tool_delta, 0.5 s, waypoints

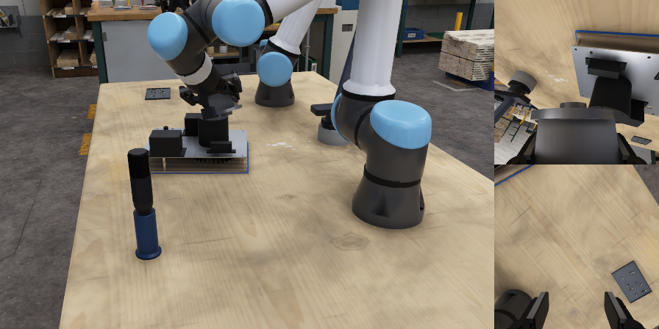R -219 207 1583, 1 100 1, -90 0 43, 60. L -63 313 1060, 29 65 70, -95 30 12, 63. Camera 510, 0 41 91, 100 0 0

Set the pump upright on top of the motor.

R500500500500500500500 L418535553497481540490
